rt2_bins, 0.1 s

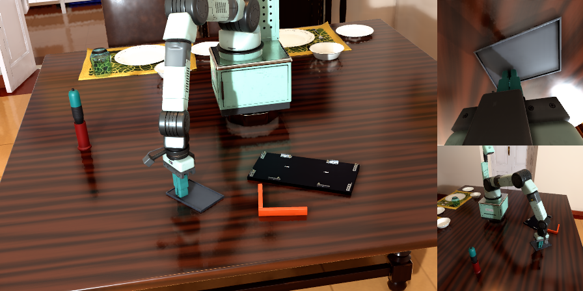R 473 -297 17, 0 -1 -100, 87 48 0, 6. Camera 1885 -324 947, -87 9 -49, 14 99 -6

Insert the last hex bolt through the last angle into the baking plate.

0 128 131 136 128 128 128 255
